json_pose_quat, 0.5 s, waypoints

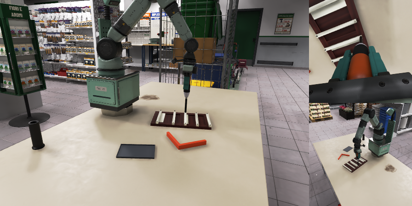R 410 98 179, -6 0 -100, -12 99 1, 36. Camera 700 -980 450, -39 86 -32, 91 41 0
{"arm": {"position": [0.410, 0.098, 0.179], "rotation": [0.028, 0.059, -0.998, -0.003], "gripper": 0.036}}

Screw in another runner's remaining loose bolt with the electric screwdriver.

{"arm": {"position": [0.408, 0.086, 0.177], "rotation": [0.024, 0.060, -0.997, -0.038], "gripper": 0.001}}
